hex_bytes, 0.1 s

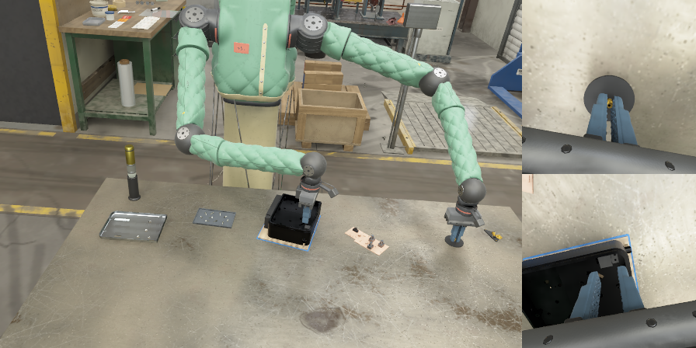R 210 929 1282, 1 100 1, -31 1 -95, 24. L 775 1021 1319, 0 100 0, -100 0 5, 7. Base. Camera 1041, 3 51 86, 100 -5 0

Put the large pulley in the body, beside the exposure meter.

78589C7DC7F48047F1C788018447A580C7FB82BFFF800800800
